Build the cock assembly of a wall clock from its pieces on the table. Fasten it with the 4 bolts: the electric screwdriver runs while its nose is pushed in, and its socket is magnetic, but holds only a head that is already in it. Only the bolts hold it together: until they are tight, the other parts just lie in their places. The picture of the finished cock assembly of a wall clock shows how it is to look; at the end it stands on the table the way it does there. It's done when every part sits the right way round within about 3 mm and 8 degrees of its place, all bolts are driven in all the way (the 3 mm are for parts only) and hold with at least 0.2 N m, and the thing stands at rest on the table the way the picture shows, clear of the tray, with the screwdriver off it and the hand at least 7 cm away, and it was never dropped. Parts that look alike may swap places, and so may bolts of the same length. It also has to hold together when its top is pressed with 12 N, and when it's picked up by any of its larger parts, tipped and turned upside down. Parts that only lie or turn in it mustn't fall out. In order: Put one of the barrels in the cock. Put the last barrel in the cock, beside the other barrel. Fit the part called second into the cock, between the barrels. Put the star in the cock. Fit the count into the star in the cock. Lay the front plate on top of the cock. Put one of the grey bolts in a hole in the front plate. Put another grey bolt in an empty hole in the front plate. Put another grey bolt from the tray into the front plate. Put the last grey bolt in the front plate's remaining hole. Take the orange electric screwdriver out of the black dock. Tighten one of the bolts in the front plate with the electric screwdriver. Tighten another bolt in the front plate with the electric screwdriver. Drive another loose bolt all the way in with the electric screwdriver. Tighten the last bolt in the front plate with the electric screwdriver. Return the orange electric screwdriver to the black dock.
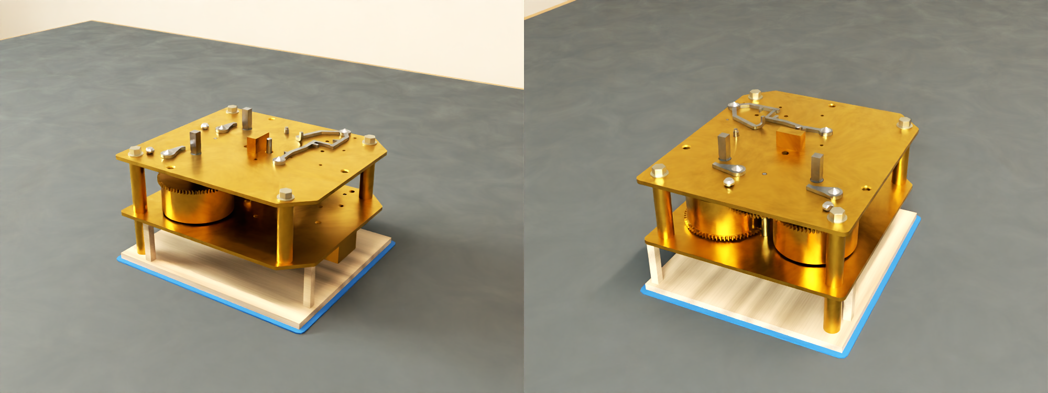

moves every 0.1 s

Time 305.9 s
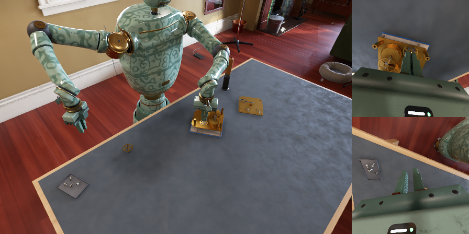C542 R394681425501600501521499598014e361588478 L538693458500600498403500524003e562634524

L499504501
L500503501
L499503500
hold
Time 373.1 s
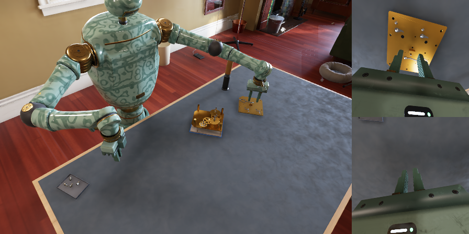C542 R441681386500600501516499599014e372634401 L619705513498600498404499527036e559639550

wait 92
L499504501500500500497
L497511504
L496515504
L498516503500500499500
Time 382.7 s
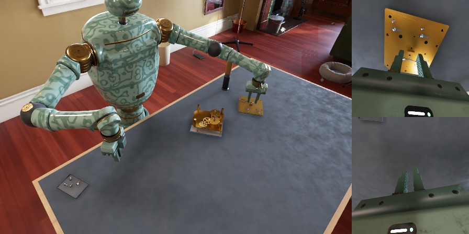C542 R441681386500600501516499599014e372634401 L618709514498600498404499527033e558641551

L499514501
L499513501
L499508500
hold
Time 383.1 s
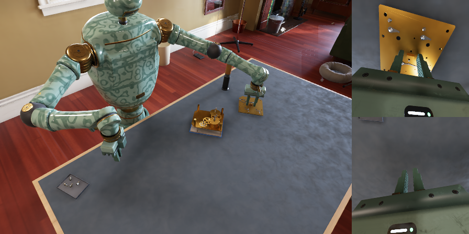C542 R441681386500600501516499599014e372634401 L618714514499600498404499527033e557643549

L500500500
L500501500500500500467
hold
hold
